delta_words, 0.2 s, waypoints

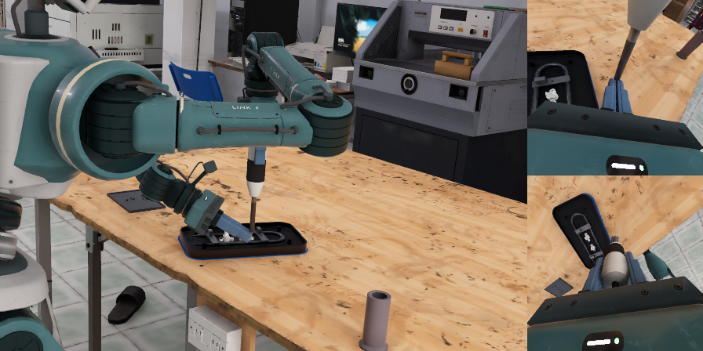R 11 358 1361, 0 100 1, 17 1 -99, 37. L -4 529 1365, 89 43 -13, -15 0 -99, 1. Base. Camera 592, 2 28 96, 100 -6 0

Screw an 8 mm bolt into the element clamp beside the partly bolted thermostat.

R up 1 away 1 ccw 10 close 37 L up 1 tipaway 0 open 1 B500500500
